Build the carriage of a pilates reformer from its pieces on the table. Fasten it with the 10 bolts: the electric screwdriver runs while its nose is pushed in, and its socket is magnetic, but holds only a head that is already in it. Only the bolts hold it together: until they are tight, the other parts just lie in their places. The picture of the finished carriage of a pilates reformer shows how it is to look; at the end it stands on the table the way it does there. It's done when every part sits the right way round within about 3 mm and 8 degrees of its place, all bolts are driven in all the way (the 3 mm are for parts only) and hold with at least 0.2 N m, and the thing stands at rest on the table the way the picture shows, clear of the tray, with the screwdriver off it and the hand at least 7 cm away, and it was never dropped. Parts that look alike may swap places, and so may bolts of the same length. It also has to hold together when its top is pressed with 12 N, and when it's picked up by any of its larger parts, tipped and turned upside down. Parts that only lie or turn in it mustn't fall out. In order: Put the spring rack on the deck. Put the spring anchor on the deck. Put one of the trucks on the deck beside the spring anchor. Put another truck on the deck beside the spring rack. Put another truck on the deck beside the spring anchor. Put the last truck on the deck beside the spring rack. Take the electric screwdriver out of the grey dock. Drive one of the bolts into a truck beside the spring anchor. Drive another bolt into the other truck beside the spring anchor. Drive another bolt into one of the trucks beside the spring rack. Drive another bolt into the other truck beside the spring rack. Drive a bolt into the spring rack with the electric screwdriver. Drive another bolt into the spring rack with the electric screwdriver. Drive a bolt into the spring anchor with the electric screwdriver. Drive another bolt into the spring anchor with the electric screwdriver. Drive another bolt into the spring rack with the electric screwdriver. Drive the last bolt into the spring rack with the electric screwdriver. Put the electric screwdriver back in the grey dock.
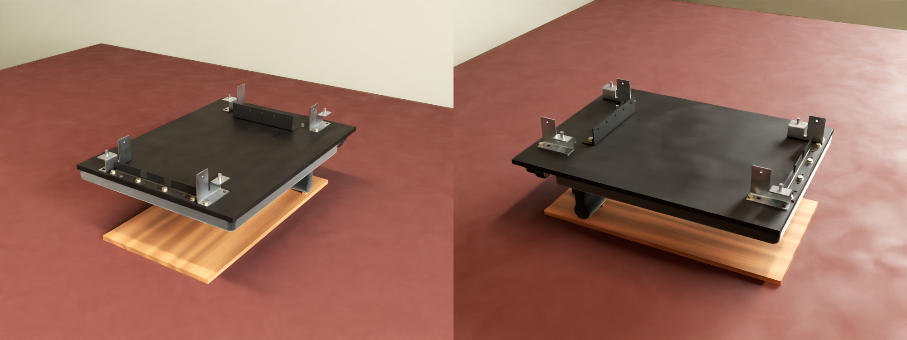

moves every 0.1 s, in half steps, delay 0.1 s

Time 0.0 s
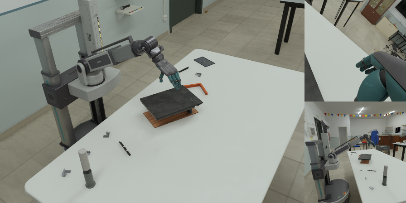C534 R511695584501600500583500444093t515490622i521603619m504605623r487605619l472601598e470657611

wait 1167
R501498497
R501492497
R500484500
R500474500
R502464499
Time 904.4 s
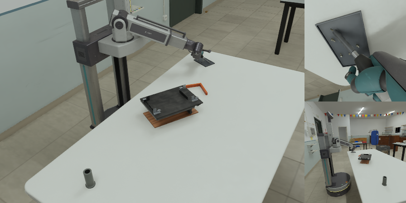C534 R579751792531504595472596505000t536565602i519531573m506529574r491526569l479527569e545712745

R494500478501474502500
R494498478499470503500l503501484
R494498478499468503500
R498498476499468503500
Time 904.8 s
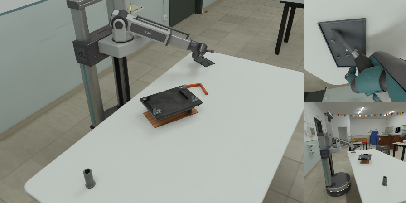C534 R577751789513504599472596500000t536565602i519531573m506529574r491526569l479527569e552712741

R498500473499468503500
R498500473501466502500
R500500472501466502500
R501500474499466503500m500500498
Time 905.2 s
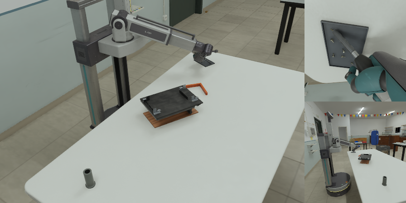C534 R575751784490504599472596494000t536565602i519531573m506529574r491526569l479527569e562713737

R504500475499468503500
R505500476499468503500
R505500481499472503500r501503483
R506500487499480503500
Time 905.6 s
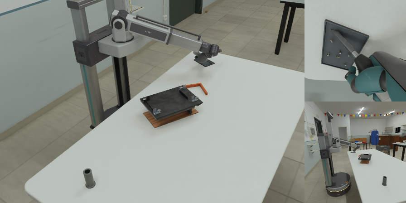C534 R575751778467503594475596488000t536565602i519531573m506529574r491526569l479527569e572713735

R506500494
R506500506498504501500m499499498
R503500510498510501500
R501500506499508503500
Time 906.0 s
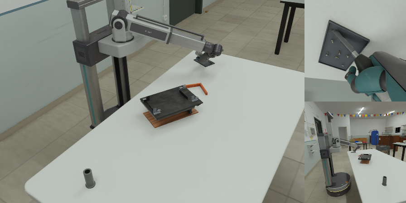C534 R576751777460504592476596486000t536565602i519531573m505529574r492526569l479527569e576713736

Rm500500498
Rr500503483
hold
hold
hold
Rm501500498
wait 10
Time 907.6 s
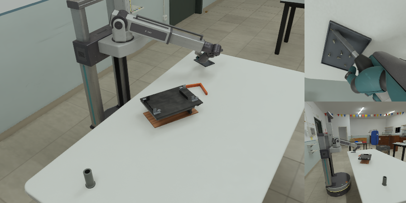C534 R576751778464503593475596487000t536565602i519531573m506529574r492526569l479527569e575713736

Rm500500498
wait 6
Rt497507496
hold
hold
hold
hold
Rm499501498
hold
hold
hold
Ri501500491
Rm501500498
hold
Rt498506496
hold
Rm500499498
Ri501499491
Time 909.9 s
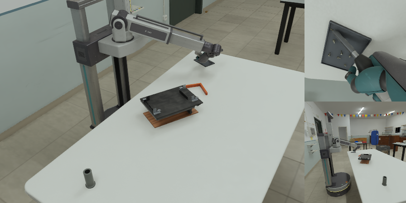C534 R576751778464503593475596487000t536566601i519532573m506529574r492526569l479527569e575713736

hold
Rl504501485
hold
hold
Rl503501485
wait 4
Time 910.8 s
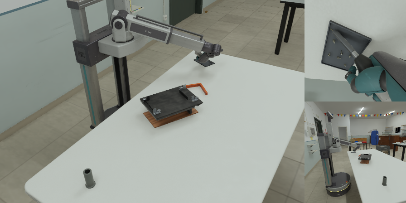C534 R576751778464503593475596487000t536566601i519532573m506529574r492526569l479527569e575713736

Ri500499491
hold
hold
hold
Rt498507497
hold
hold
Ri501499491
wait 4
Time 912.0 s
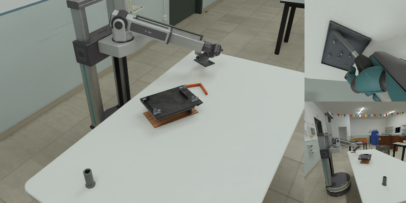C534 R576751778464503593476596487000t537565603i519532573m506529574r492526569l479527569e575713736

Rt497507495
Rm500500498
hold
hold
hold
hold
Ri501498491
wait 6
Ri500499491
Rt498506496
hold
Rl503501485
hold
R502498499t498506497
R503498501
R499504498502500496500r499503483
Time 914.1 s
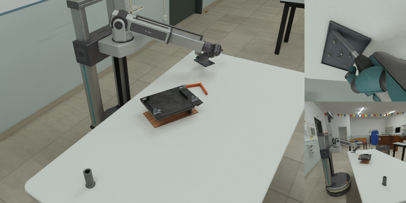C534 R576751778464503593475596487000t536566601i519531574m505529574r492526569l479527569e575713736

R494512494508500486500
R491518492513500479500i501499491
R491522492515500478500m501501499
R493520492505494481500r500503483
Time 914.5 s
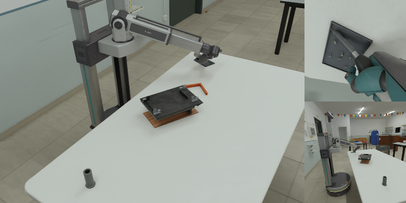C534 R575753778464501593485599493000t537565602i519531574m505529574r491526569l479527569e571716734

R496514493488488484500
R501506497490492494500m500500498
R505496501507504508500
R506490503518512515500
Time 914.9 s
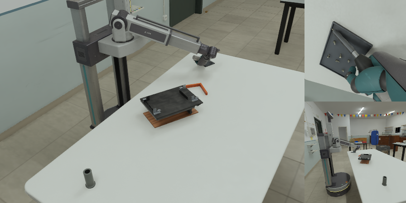C534 R574756777460507592497600491000t537565602i519531574m506529574r491526569l479527569e568716734

R508488502522514518500
R505492501512506509500
R502502499495494499500
R498504497487490494500m500499498r501503483
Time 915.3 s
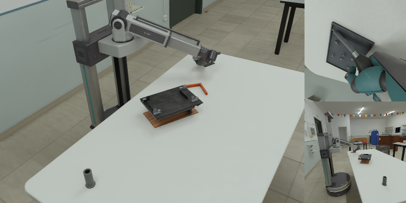C534 R575754778468493595489599504000t537565602i519531574m506529574r491526569l479527569e568720731

R495500496491492496500
R491492492
R485482486l502500485
R481478483
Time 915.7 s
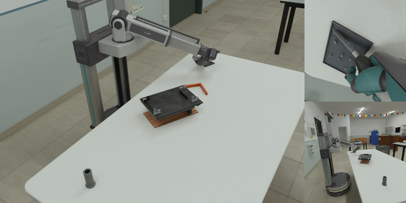C534 R574754777464499593492600498000t537565602i519531574m506529574r492526569l479527569e568718732

R480480486
R485486490m499500498l503500485
R494492494
hold
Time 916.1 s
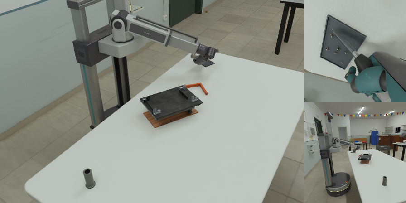C534 R570751774464499593492600498000t537565602i519531574m506529574r492526569l479527569e564715730

Rr500503483
hold
R499498498l504501484
hold
Rm500499498
hold
Rm501499498
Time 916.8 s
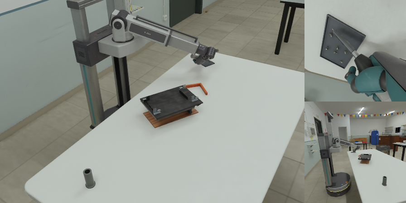C534 R570751774463499593492600498000t537565602i519531574m505529574r492526569l480527569e564715730

Rl503501484
hold
Rt497506497m500500498l503500484
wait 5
Ri500499491
Rt497507496
Rr499503483
hold
hold
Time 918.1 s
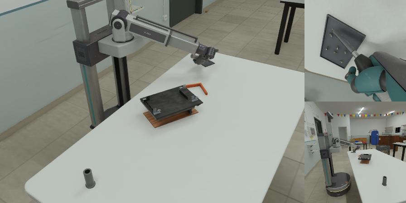C534 R570751774463499593492600498000t536565602i519531574m506529574r491526569l479527569e564715730

Rl504501484
Ri501499491
Rr500503483
hold
hold
Rm500501498
hold
hold
Rt498507495
Rm500500498
Rl503501484
Rt498506496r501503483
Rm500499498
hold
hold
Rl503500485
hold
Rr500503483
hold
Rt498505497
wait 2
Rl503501484
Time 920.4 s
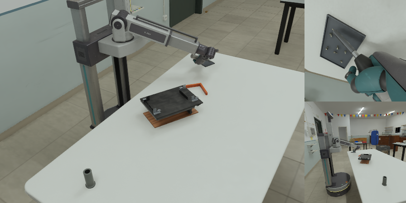C534 R570751774463499593492600498000t537566601i519531574m505529574r492526569l479527569e564715730

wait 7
Rt497505498
hold
hold
hold
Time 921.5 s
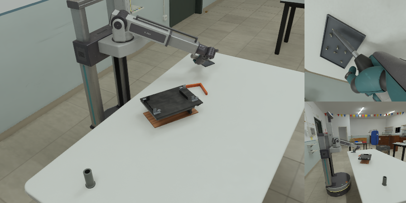C534 R570751774463499593492600498000t536565602i519531574m505529574r492526569l479527569e564715730

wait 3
Rl504501484
Rr499503483
hold
Rt498506496
hold
hold
Rr500503483
hold
Rl503500485
hold
Rm500500497
Rt498505497
Rl503501484
hold
hold
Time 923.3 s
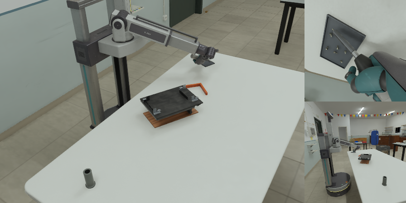C534 R570751774463499593492600498000t537565602i519531574m505529574r491526569l479527569e564715730

hold
Rm500500498
Rr501503483
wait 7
Rr500503483l504501484
hold
hold
hold
hold
Rl503501484
Rt497506497l504501484
Rl503500485
Rl503501484
hold
Rm501499498
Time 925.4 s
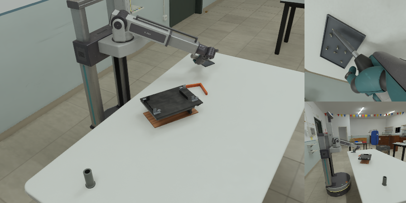C534 R570751774463499593492600498000t536565602i519531574m506529574r492526569l479527569e564715730

hold
Rl504501484
Rl503500485
Rm500500498l503501484
hold
Rl504501484
Rl503501484
Rr499503483
Rm499500498
Rl503500485
hold
Rl504501484
Rl503501484
Rr500503484l504501484
hold
Rm501500498
Rt498506497l503501484
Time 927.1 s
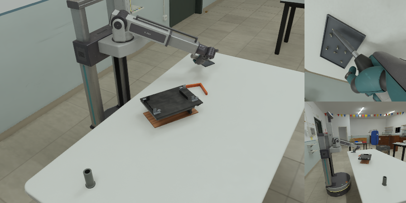C534 R570751774463499593492600498000t536565602i519531574m505529574r491526569l479527569e564715730

Rl503500485
hold
Rt498506496l504501484
Rr501503483
Rm500500498
hold
Rl503500485
Ri500499491
Rl503501484
Rl503500485
Rr500503483
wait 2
Rm499500498
hold
Ri501499491
hold
R498492497499502498500m500500498
R495480491500504500500
R486470480502508503500
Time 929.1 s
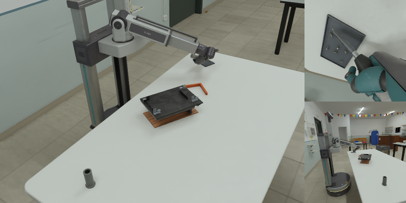C534 R570750774464499593492600498000t537565602i519531574m505529574r492526569l479527569e564714730

R476468466506516506500
R466466453509524508500m501500498l504501485
R460464442511528512500
R456464435513530511500
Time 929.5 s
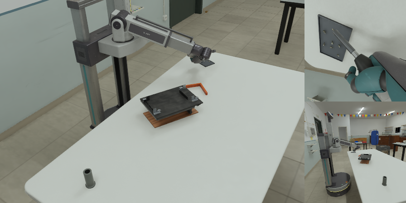C534 R565743766478492597487599506000t537565602i519531574m505529574r492526569l479527569e555711722

R455466434513532511500
R457466433514532513500l503501484
R458466432514530513500r499503483
R460468431514530513500
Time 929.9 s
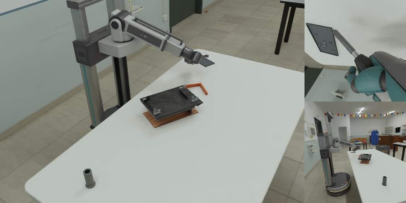C534 R556735752502480598482596520000t537565602i519531574m506529574r492526569l479527569e537709708

R463470431514532513500t497506497m500500498
R463470431514532513500
R463470429514530513500l503500485
R464470426514530513500l504501484
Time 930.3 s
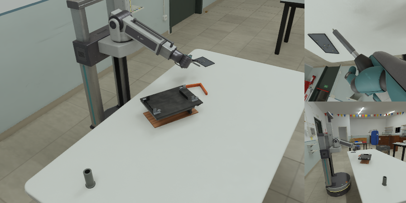C534 R549729737527471592480592535000t536565602i519531574m506529574r491526569l479527569e520707696

R466470425514532513500r500503484l503500485
R468470424513532511500
R468472424513532511500
R469474423514532513500
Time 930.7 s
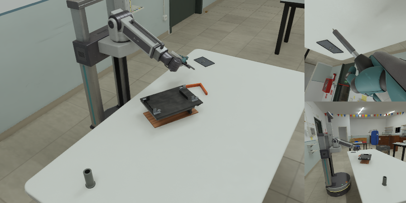C534 R542722721550465579482586549000t536565602i519531574m506529574r491526569l479527569e504705686

R472472419514532513500
R473472417514530513500m499500498
R473474417514530513500
R472476415514532513500i500499491
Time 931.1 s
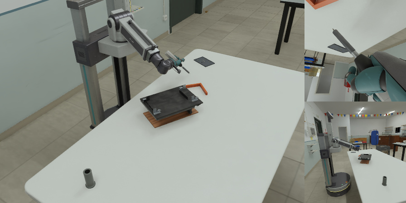C534 R536716703570463561488578561000t536565602i519531574m505529574r491526569l479527569e490702677

R471478413514534513500l504501485
R471478410514534513500
R473480409514532513500m500500498
R472480408514532513500t498506496r501503483
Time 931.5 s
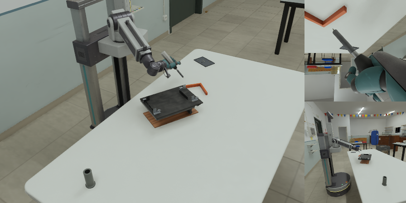C534 R530712684585465539497570571000t536565602i519531574m505529574r491526569l479527569e477700669

R471482406514534513500m501500498l503501484
R473482405514534513500i501499491l504501484
R473484402514534513500l503500485
R473486402514532513500l503501484
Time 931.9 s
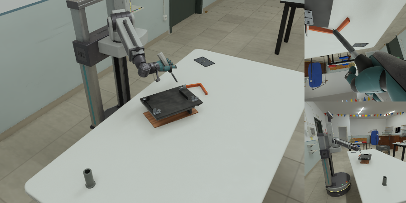C534 R523708663594469514509563578000t536565602i519531574m506529574r492526569l480527569e466697661

R473486402514532513500
R472486403514534513500
R471488401514534513500
R471488401514532513500r500503484
